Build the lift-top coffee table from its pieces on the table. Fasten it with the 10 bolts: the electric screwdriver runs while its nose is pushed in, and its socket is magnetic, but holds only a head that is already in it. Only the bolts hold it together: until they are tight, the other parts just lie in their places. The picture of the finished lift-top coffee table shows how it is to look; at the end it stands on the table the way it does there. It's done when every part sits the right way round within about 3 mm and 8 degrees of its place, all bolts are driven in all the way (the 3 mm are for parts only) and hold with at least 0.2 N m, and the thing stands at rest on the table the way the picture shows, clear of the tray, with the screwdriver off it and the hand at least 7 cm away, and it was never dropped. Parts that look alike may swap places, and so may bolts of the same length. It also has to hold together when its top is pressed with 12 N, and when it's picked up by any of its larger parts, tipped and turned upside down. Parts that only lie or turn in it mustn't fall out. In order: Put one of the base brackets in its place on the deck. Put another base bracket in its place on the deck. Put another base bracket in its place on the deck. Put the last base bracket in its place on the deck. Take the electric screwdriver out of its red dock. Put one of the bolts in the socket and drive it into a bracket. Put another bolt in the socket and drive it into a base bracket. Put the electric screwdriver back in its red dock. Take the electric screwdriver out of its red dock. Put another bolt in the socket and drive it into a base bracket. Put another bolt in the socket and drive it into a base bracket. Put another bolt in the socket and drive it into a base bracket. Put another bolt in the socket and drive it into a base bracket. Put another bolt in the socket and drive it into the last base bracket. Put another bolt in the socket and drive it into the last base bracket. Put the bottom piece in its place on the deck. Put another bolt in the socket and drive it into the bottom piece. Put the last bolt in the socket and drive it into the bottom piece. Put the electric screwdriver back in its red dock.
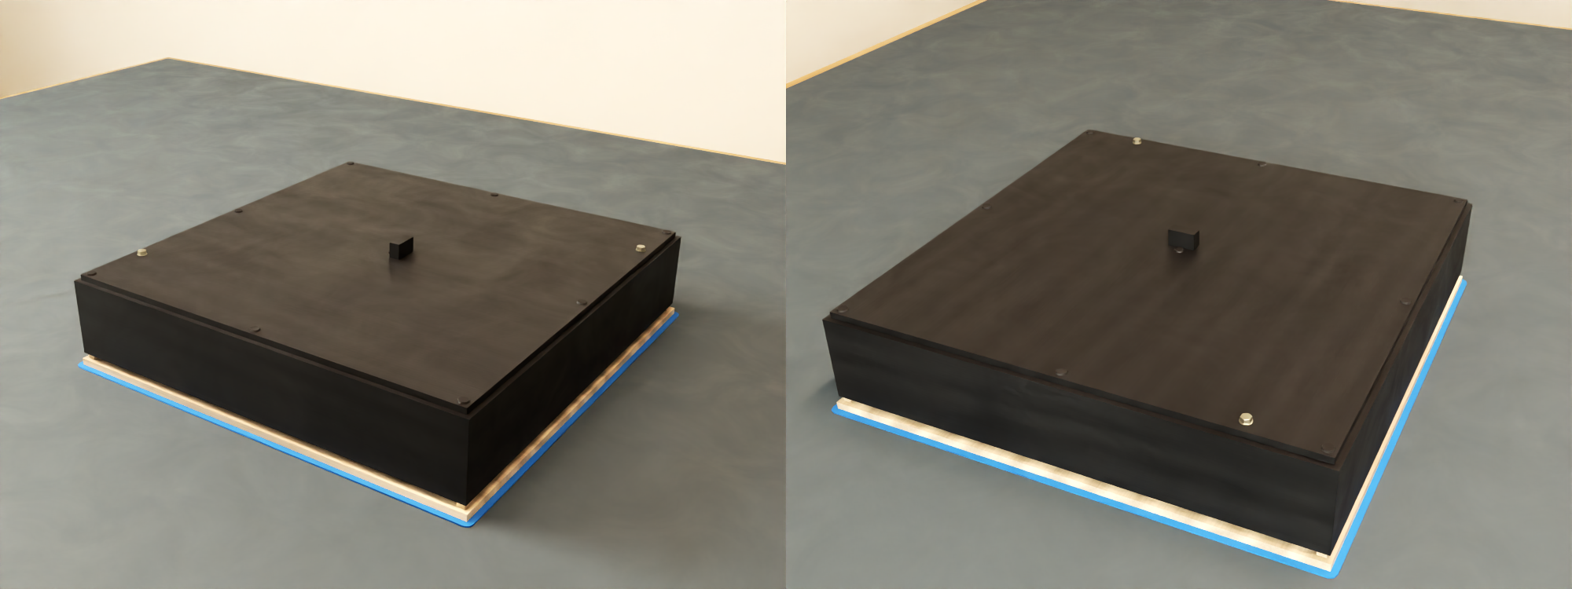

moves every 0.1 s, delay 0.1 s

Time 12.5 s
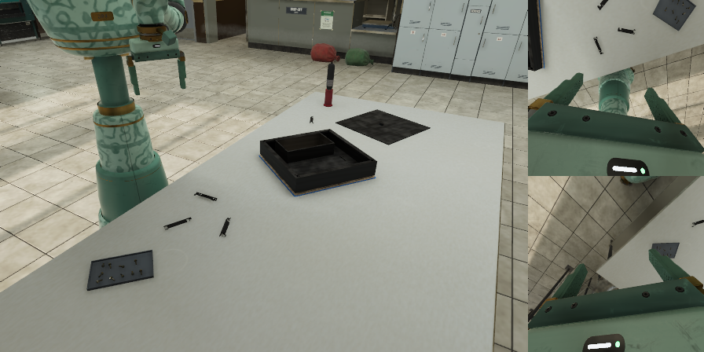C530 R335574426501600499589499546110e284499472 L430573485499600500411499454110e429536558

B521464472
B517470477
B512479484
B507488491
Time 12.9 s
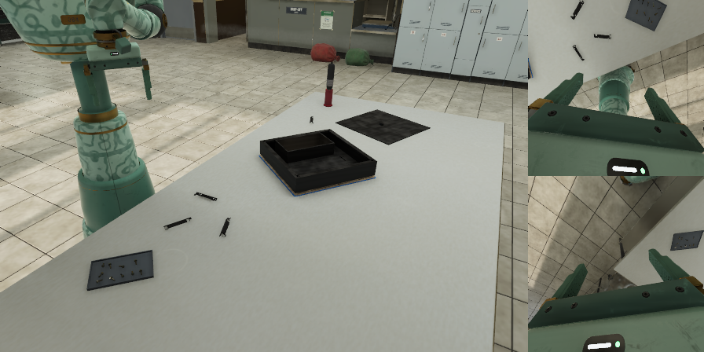C530 R316575415501600500592499539110e266499465 L415573466499600501408500461110e418536537

hold
hold
hold
hold
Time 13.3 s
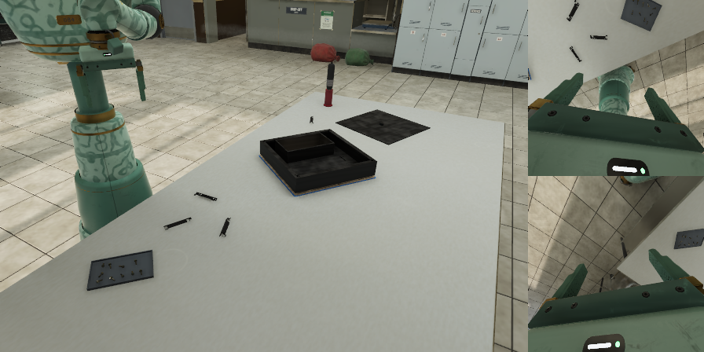C530 R312574414501600499593499537110e263499463 L412573464499600500407499462110e416536534

hold
hold
hold
hold
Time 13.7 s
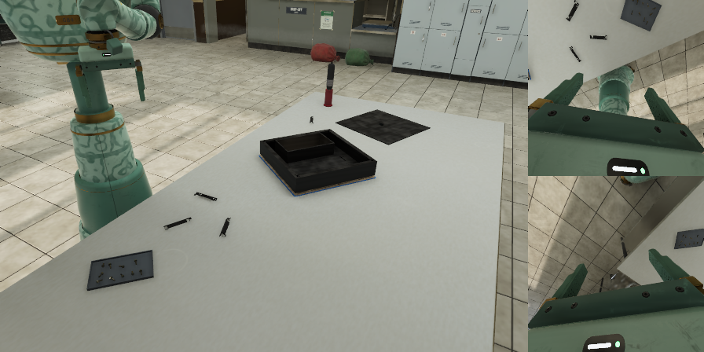C530 R312574413501600499593499537110e263499463 L412573463499600500407499462110e416536534

hold
hold
hold
R500499501500500500460 L500500500500500500460
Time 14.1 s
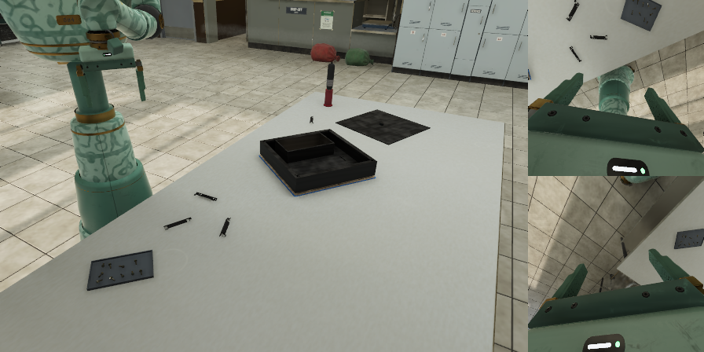C530 R312574413501600499593499538110e263499463 L412573464499600500407499462110e416536534

R504498503500500500460 L505500500500501500460
R508497506500500500460 L512499499500503500460
R516495511500500500460 L523499497500506500460
R524492516500500500467 L534500495500509500460
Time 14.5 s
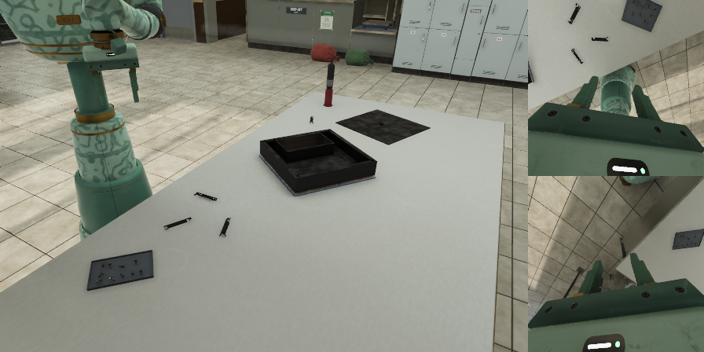C530 R314573415501600499593499537035e263499463 L415572463499600500406499466047e418535533

R532489522 L543500493500511500484
R537488527 L551500492500513500500
R539488529 L554500492499514500500
R541487528 L555499492499514500500
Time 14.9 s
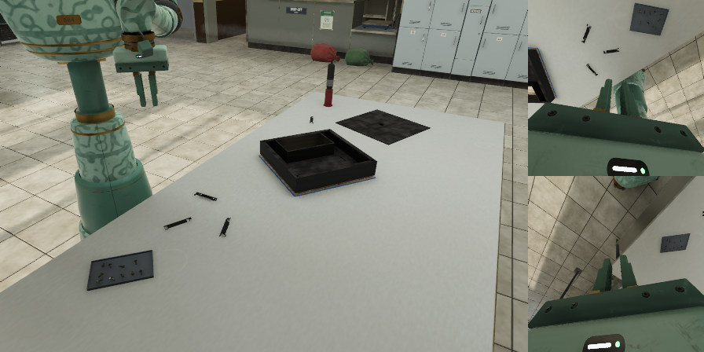C530 R329569425501600499593500537016e266500462 L436573460500600501401500483016e431532531

R536488525 L554499492500513500500
R531489522 L554499491500513500500
R523492517 L550499491499513500500
R515494510 L544499493499511500500
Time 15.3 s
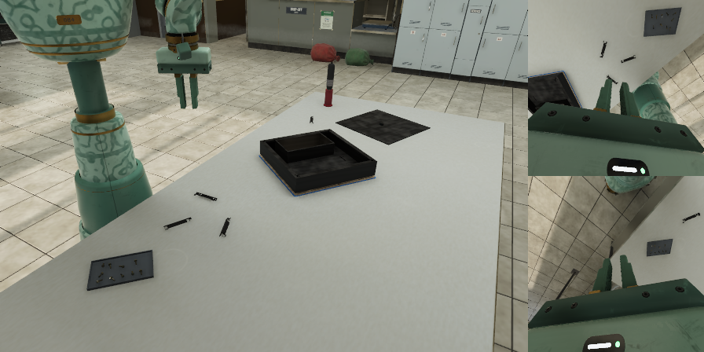C530 R344564436501600499593499537016e274501458 L460573456499600501400499504016e445524527

R508497506 L534499495499509499500
L521500497499506499500
L511500498
hold
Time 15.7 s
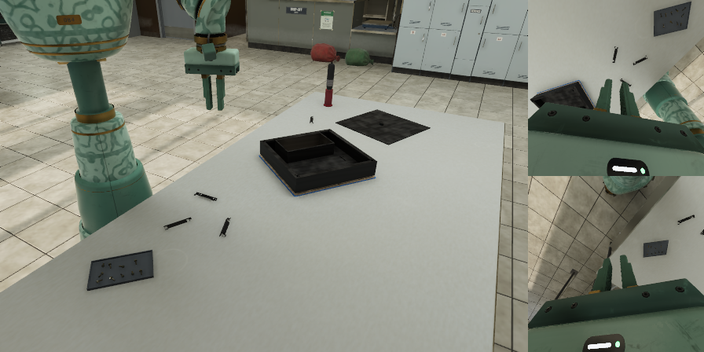C530 R347563438501600499593499537016e277501457 L473573454499600500401499516016e452517524

hold
hold
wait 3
R500499501
Re499504498 L500499501e501507500
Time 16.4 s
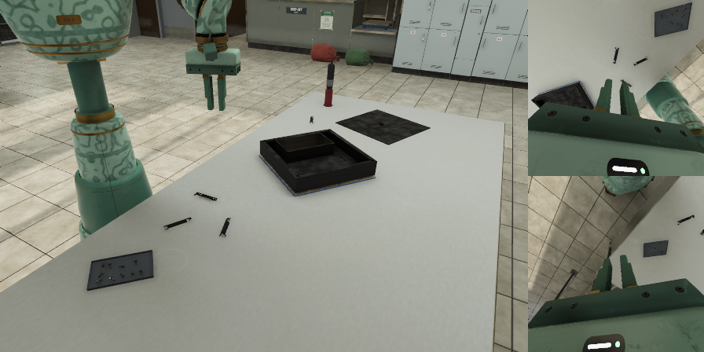C530 R347563438501600499593499537016e277501457 L473573454500600500401500516016e453516523

Le502511500
R500499500 Le502512500
L500498500e502512499
Le502514498
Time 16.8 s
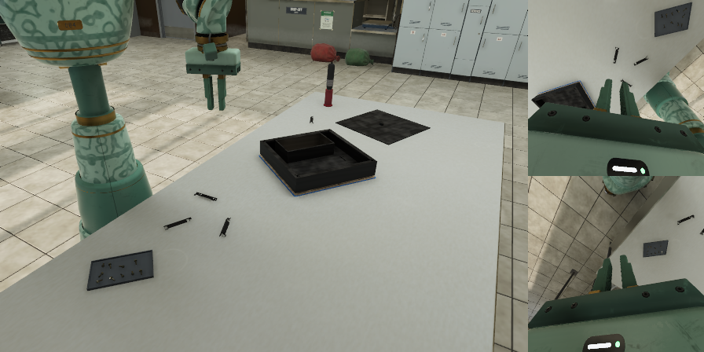C530 R347563438501600499593499537016e277503456 L473573454500600500401500516016e453520524

Re499508495 Le502515498
Re499508495 L500499500e502515497
Re499508495 Le501516496
Re499509495 Le501517496
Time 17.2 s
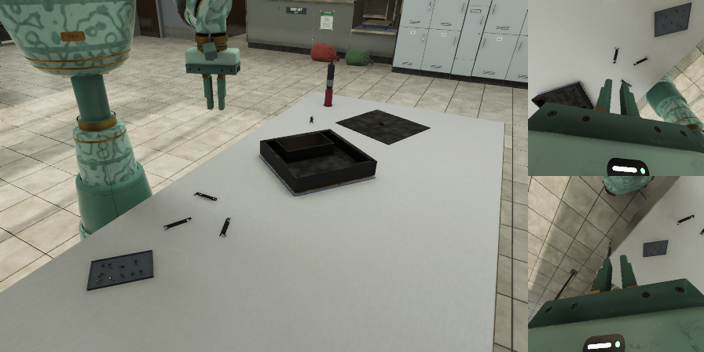C530 R347563438501600499593499537016e276507454 L473573454500600500401500515016e454527523

Re499509495 Le502518496
Re499509494 Le502518495
Re500509494 Le502517495
Re500509495 Le502516494
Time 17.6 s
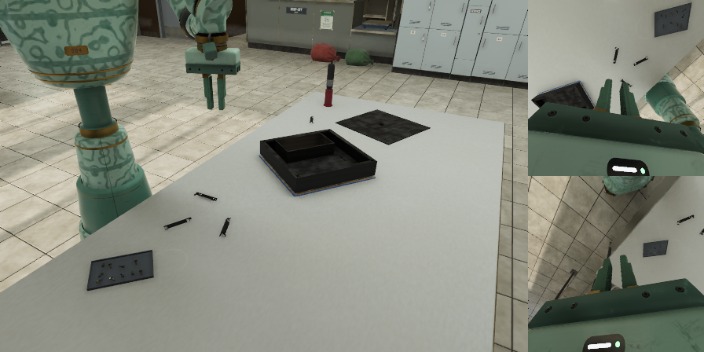C530 R347563438501600499593499537016e276511452 L473573454500600500401500515016e455535522

Re500508495 Le503515495
Re500508495 Le505514495
Le508511496
Le510509498
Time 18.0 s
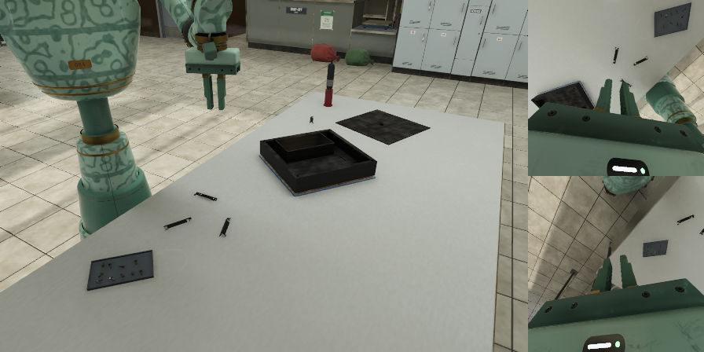C530 R347563438501600499593499537016e276515450 L473572454500600500401500516016e456542520

Le512506499
Le513504500
Le511502500
L500501501e509502501
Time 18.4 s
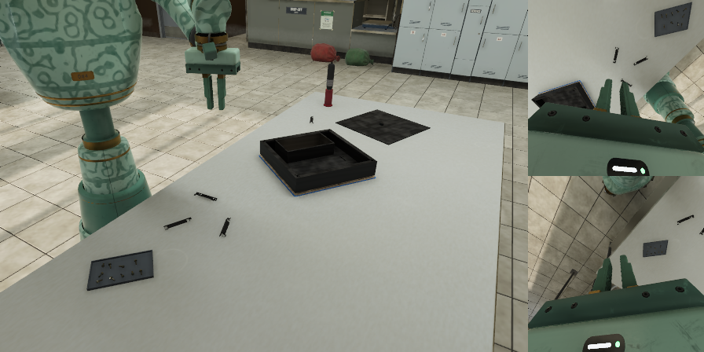C530 R347562438501600499593499537016e276517448 L473572454500600500401500515016e461545520

R500501501
Le505501500
hold
hold
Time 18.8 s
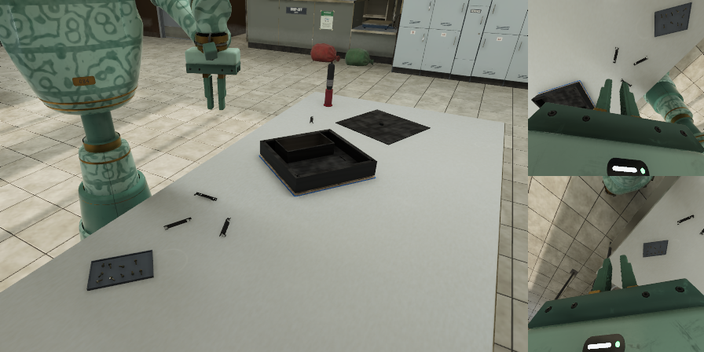C530 R347563438501600499593499537016e276518447 L473573454500600500401500515016e464546520

hold
hold
hold
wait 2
R499502500 L500502500e506498502
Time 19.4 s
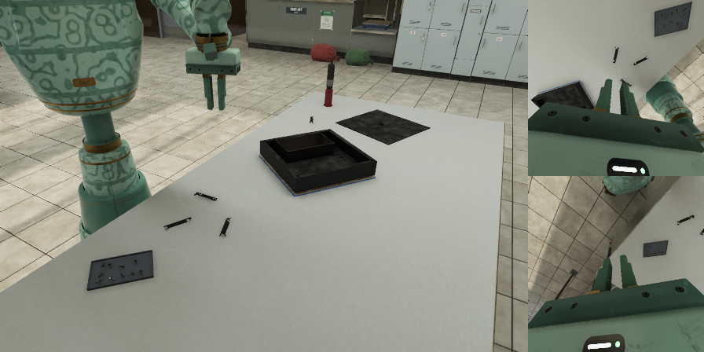C530 R347563438501600499593499537016e276518447 L473573454500600500401500515016e464546520

R499505500e499498499 L500505500e511497504
R500509500 L500509500e513499505
R500513500e499504498 L500514501e513503505
R500518501 L500518501e513508504
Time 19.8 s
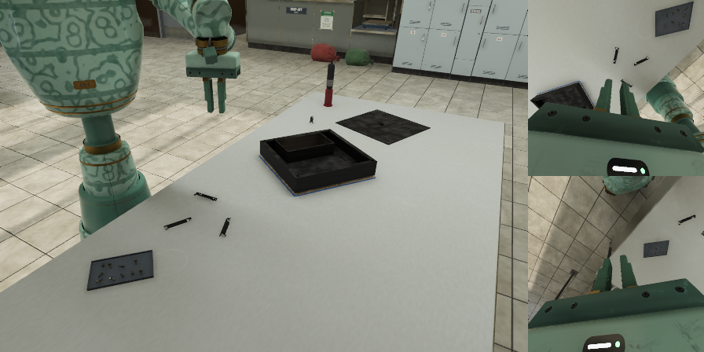C530 R347565438501600499593499537016e276519447 L473575454500600500401500515016e468545521

R500520500 L500521500e513511503
R500524500e499515496 L499524500e513515502
R500527500e499515495 L500527500e512519502
R500530500e499523495 L500530500e512523501
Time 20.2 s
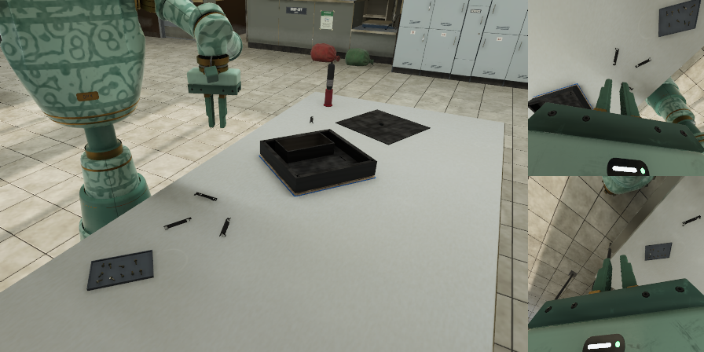C530 R347573438501600500593499538016e275525446 L473584454500600500401500515016e473550523

R500533500e499528494 L500533500e514526500
R499535500e499530492 L500535500501501500500e516530499
R499536501501500500500e499532490 L500535501e518533498
R500537501e499533488 L499536500e521536498
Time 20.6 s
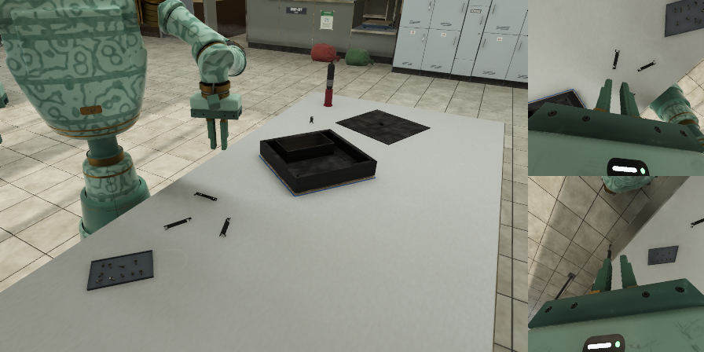C530 R347589438501600500593499537016e275536444 L473600453500600500401500516016e476560524

R500537500e499534485 L500537500e525539496
R500536500e499535483 L501537500e528540495
R500535500e498535481 L500536500e532542494
R499534501e498534478 L499534500e535542493
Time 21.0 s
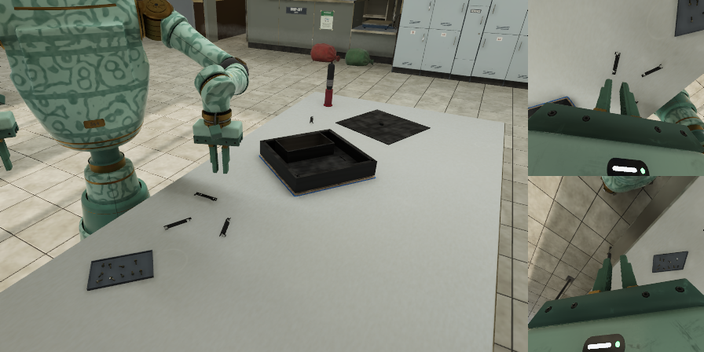C530 R347606438501600500593499537016e275551443 L473617454500600500401500516016e478572525

R499533501e498533476 L500532500e537543492
R499530500e498531473 L500530500e540542491
R499527500e498530472 L499528500e542541490
R499524500e498527471 L500523500e542539489
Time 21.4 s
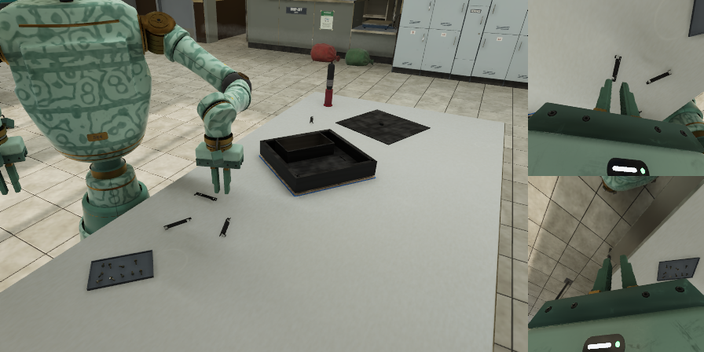C530 R347620438500600500593500538016e275564442 L473630454500600500401500516016e480583526

R499521501e498525470 L500520500e543536489
R499517501e498521471 L500516500e542531489
R499513501e498516472 L500513500e540527489
R499509501499500499500e499512474 L500508500e538522490
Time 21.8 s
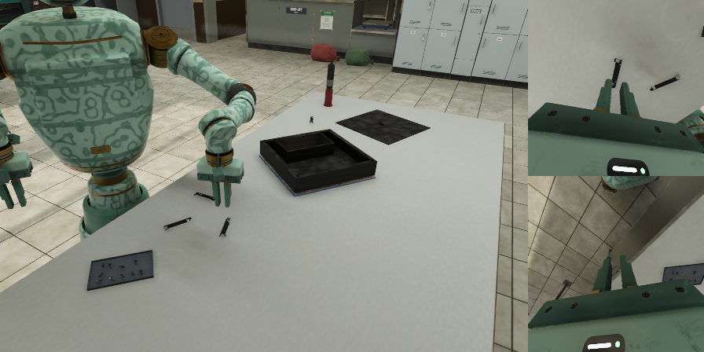C530 R347631438500600500593500537016e275572439 L473641454500600500401500516016e484591525

R499504501e499507477 L499504500e534516491
Re499502481 L499500500500500500500e530511492
Re499501485 Le524507494
Re500501488 Le519506495
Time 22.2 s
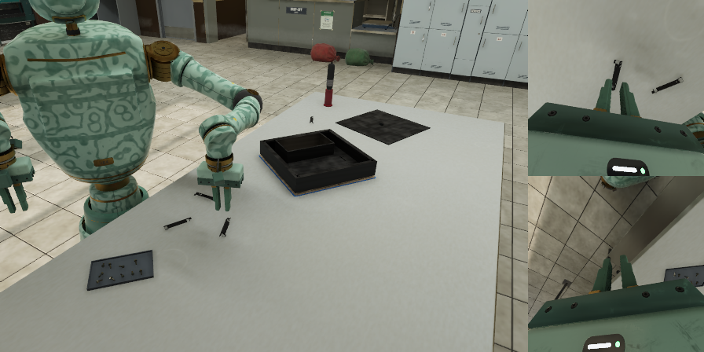C530 R347633438501600499593500537016e275575435 L473643454500600500401500516016e489594524

Re500500492 L500500501e513505496
Re500500493 Le511504496
hold
hold
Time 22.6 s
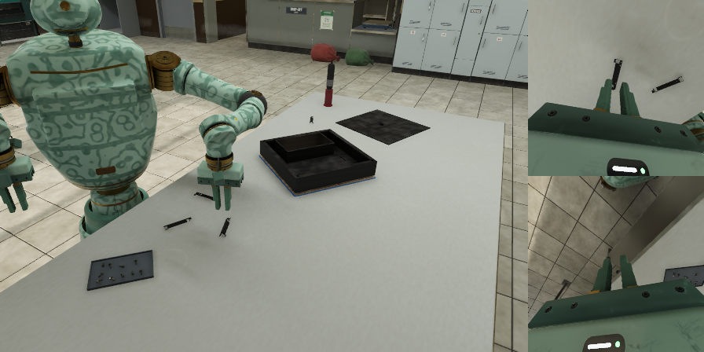C530 R347633438501600499593499537016e275575433 L473643454500600500401500516016e492595523

hold
hold
hold
hold
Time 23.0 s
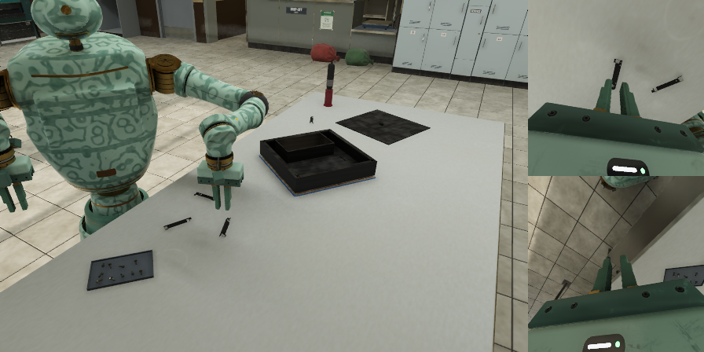C530 R347633438501600499593499537016e275575433 L473643454500600500401500516016e493595523

hold
hold
hold
hold
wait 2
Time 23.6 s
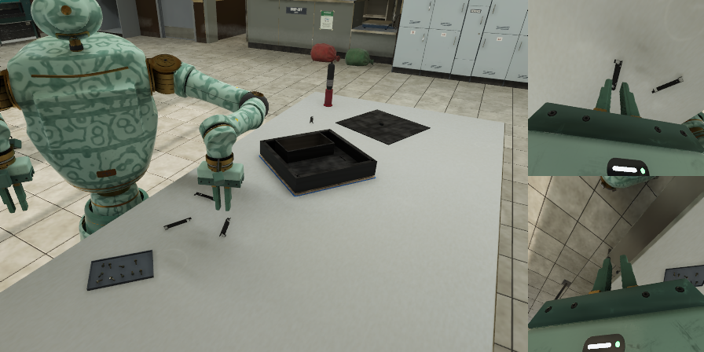C530 R347633438501600499593499538016e275575433 L473643454500600500401500516016e493595523

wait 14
L500500500500500500540
L500500501500504500540
L499500501500509500540
L499500502500515500540
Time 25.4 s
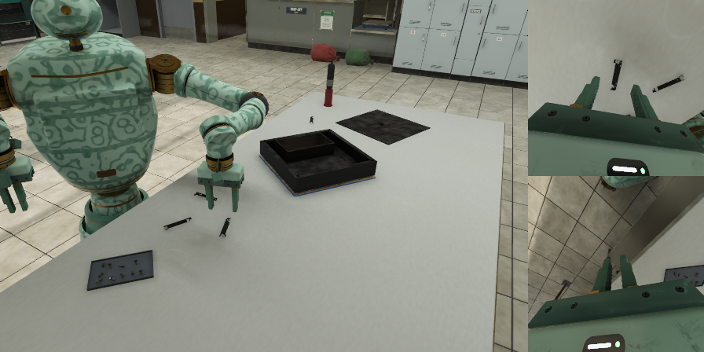C530 R347633438501600499593499538016e275575433 L473643454500600501402500521056e493596523

L499501503500522500531
L499502503500528500500
L499502503500532500500
L498502504500534500500
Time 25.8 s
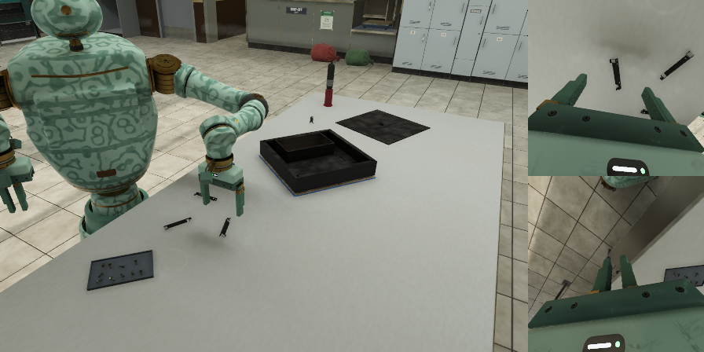C530 R347633438501600499593499538016e275575433 L473644455500600500416500554098e492597524

L498502504500535500500
L499502504500535500500
L499502504500535500500
L499502504501534500500e497510502
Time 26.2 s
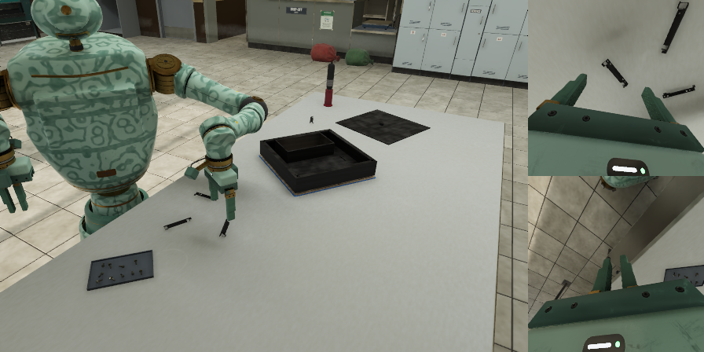C530 R347633438501600499593499538016e275575433 L472645456500600500457500590098e492600525

L499501503500533500500
L498502503500529500500
L499502503500524500500
L499501502500517500500
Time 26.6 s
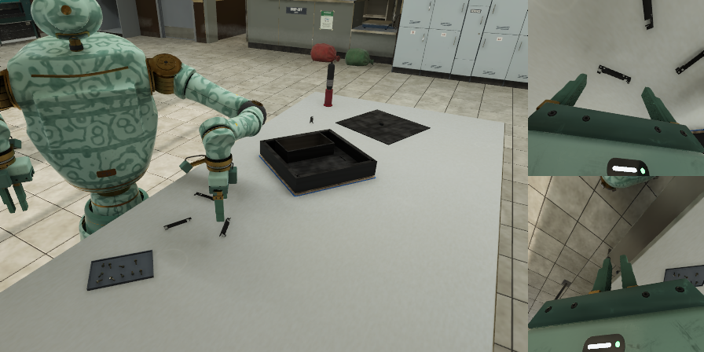C530 R347633438501600499593499538016e275575433 L472646458500600501502499600098e491603526

L499500501500510500500
hold
hold
hold
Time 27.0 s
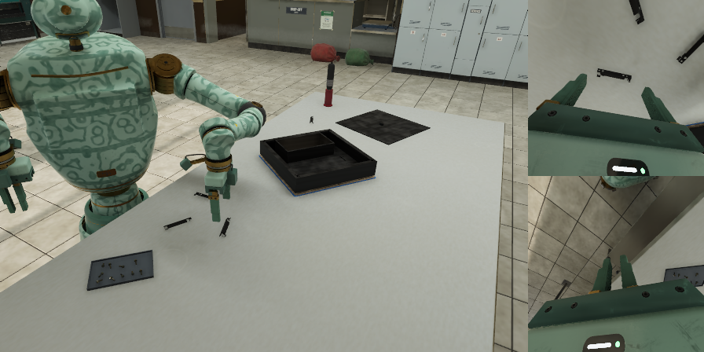C530 R347633438501600499593499538016e275575433 L472646458500600500516499599098e491604526

hold
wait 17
L501501500500500503503
L502506500501500511500
L503512500503500520495
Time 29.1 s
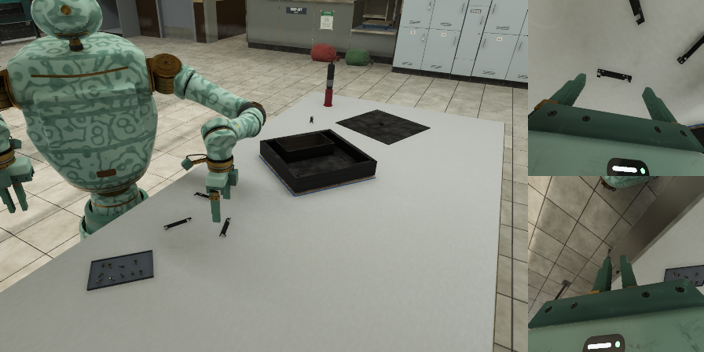C530 R347633438501600499593499538016e275575433 L472647458499600500515500599101e491605527

L504517500505500528500
L504520499504500531500
L501520500502500522500
L497518501501500512500
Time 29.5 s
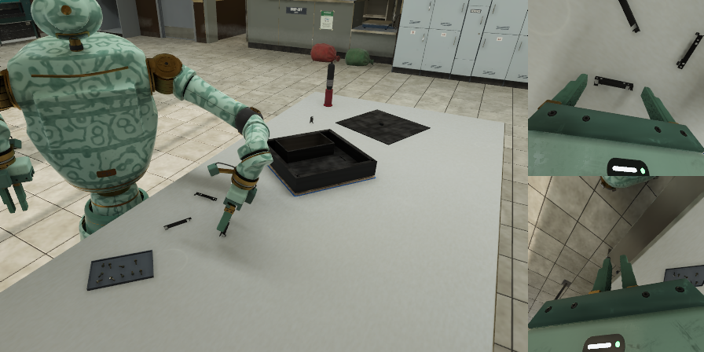C530 R347633438501600499593499538016e275575433 L473655457457590507516500599096e489609526

L495514501
L496511501
L497507501
L498503501500500500460
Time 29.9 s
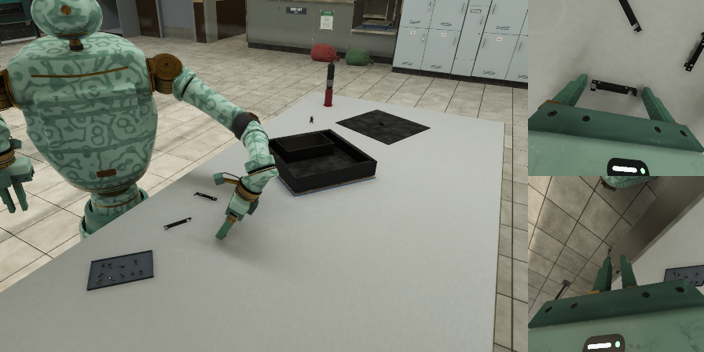C530 R347633438501600499593499538016e275575433 L472661458451587507516500599096e486613525

L499502501501500500460
L499502499500499500460
L499502499500500500490
L499502499500500500490
L499502499500500500490
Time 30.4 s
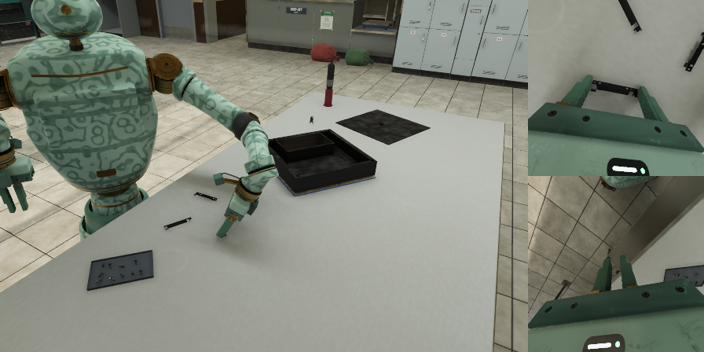C530 R347633438501600499593499538016e275575433 L472661458451587507516500599080e486613525

hold
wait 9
L498501499500500497500
L498500500499500493500
L498499500498500486500
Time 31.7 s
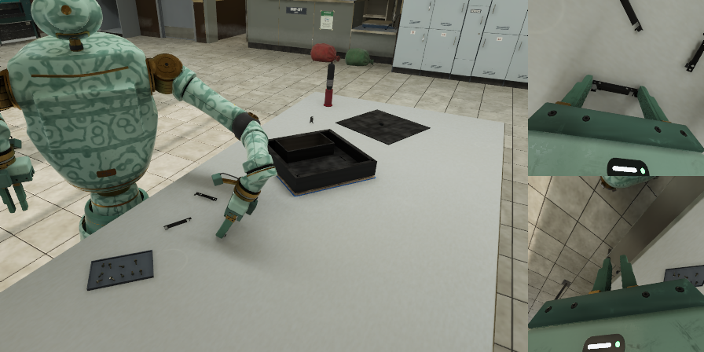C530 R347633438501600499593499538016e275575433 L471661458454589507515500599080e486613525

L498498501497500479500e502502507
L499498501496500475500
L499499500496500473500
L499499500496500472500
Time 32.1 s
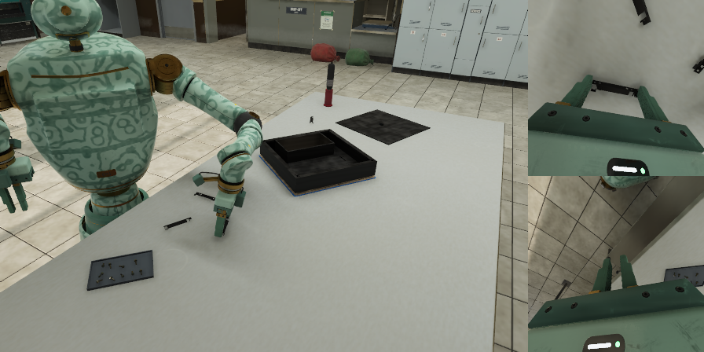C530 R347633438501600499593499537016e275575433 L471661458485599502515500599080e487613528

L499499501496500471500
L499499501495500471500
L499499500495500471500
L499499500496500472500
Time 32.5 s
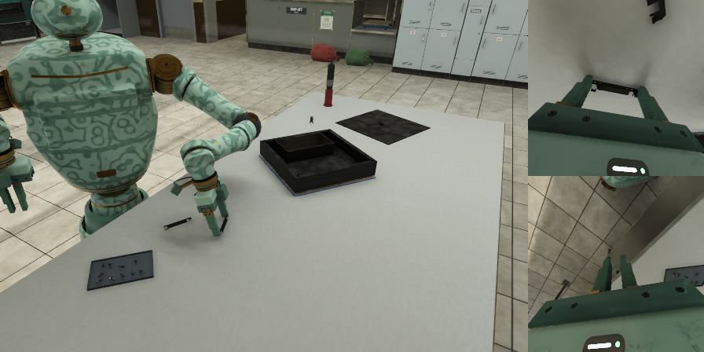C530 R347633438501600499593499538016e275575433 L471661458529596495515500599080e487613526

L499499501497500472500
L499499501497500472500
L499499500496500474500e491496478
L500499499496500480500e494489478
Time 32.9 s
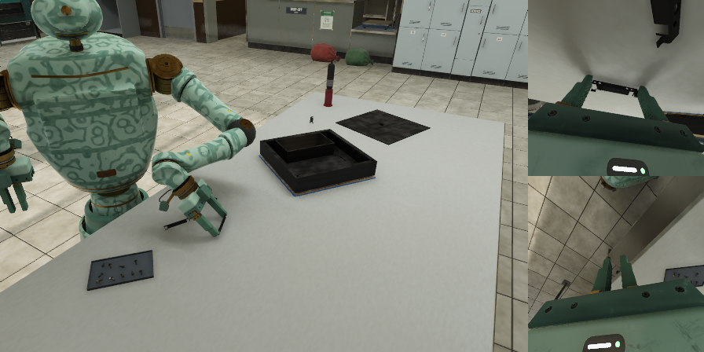C530 R347633438501600499593499538016e275575433 L470660458566575490515499599080e483615519

L500500500498500487516e497488482
L500500501499500493500
hold
hold
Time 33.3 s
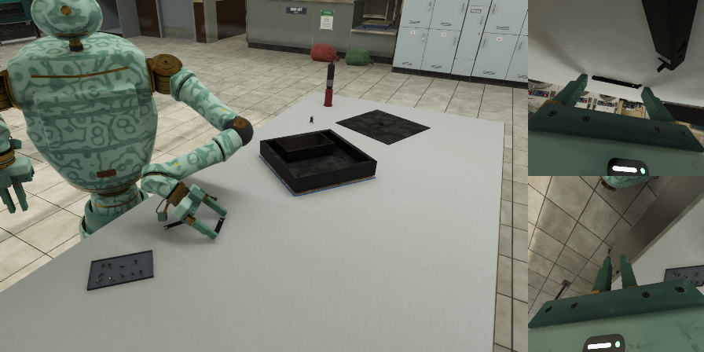C530 R347633438501600499593499538016e275575433 L471660458578561488516500599096e481611511

L500500501
hold
hold
L499498501e500494496
L497496501
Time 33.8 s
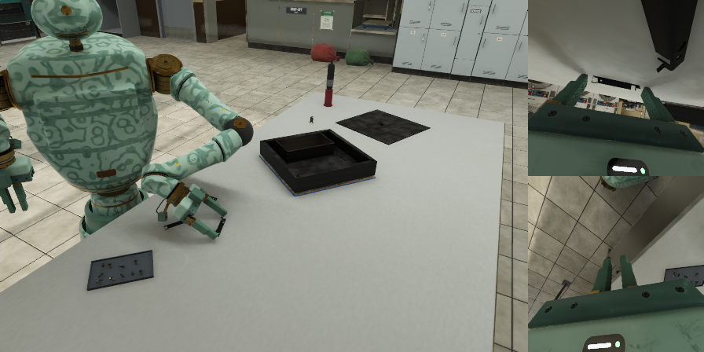C530 R347633438501600499593499538016e275575433 L471660458578561488515500599096e481611511

L494492501501500500500e501484489
L492488502502501501460e502476486
L492485502506504503460e505474490
L493485503511508506460e507477496
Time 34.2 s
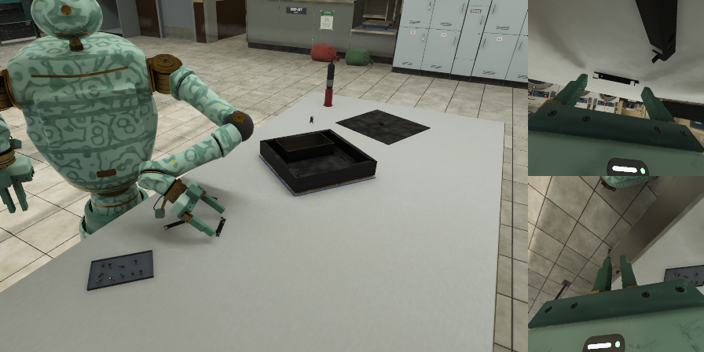C530 R347633438501600499593499538016e275575433 L468657458578562488516499599085e481604507

L496488503516513509460e511480505
L500490503520518512500e513485513
L502492502522522514500
L502493502521524515500
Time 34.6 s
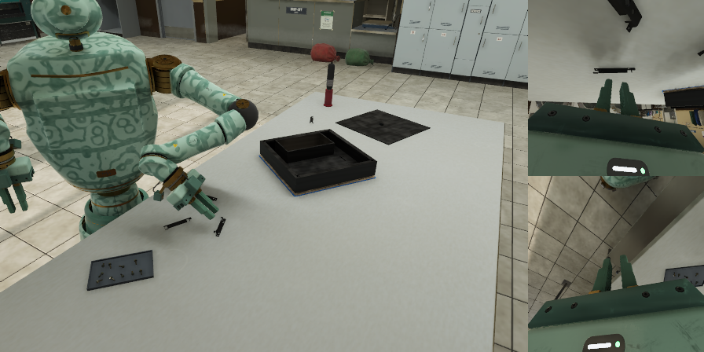C530 R347633438501600499593499538016e275575433 L467652460567574490536480591016e486595509

L503493502520526515500
L503492503518528515500
L503491503516529516500
L503491503514530516500
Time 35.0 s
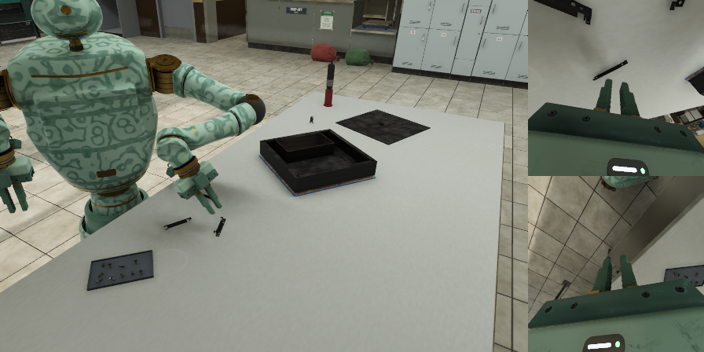C530 R347633438501600499593499538016e275575433 L468648460544589493573469561016e491596519

L503492502512530516500
L502492502510530517500
L501492502507528515500
L501493503505525513500
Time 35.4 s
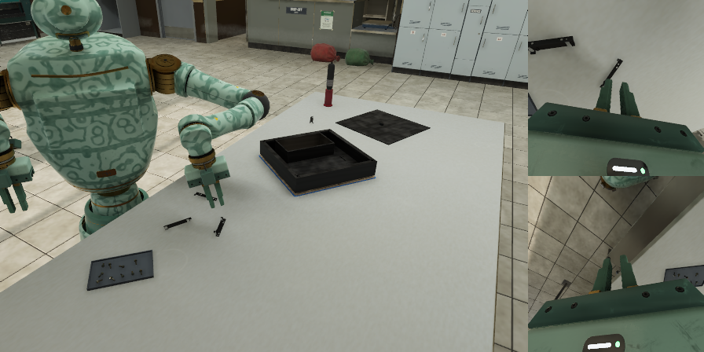C530 R347633438501600499593499538016e275575433 L469645461517598496597484516016e494595526

L501494502503519510500
L501496501502512506500
L501498501501506503500
hold
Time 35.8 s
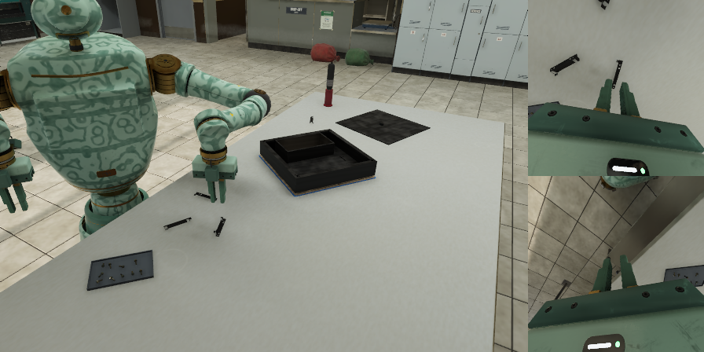C530 R347633438501600499593499538016e275575433 L469642462501600499599499486016e495595529

hold
hold
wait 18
L499502499
L499505498
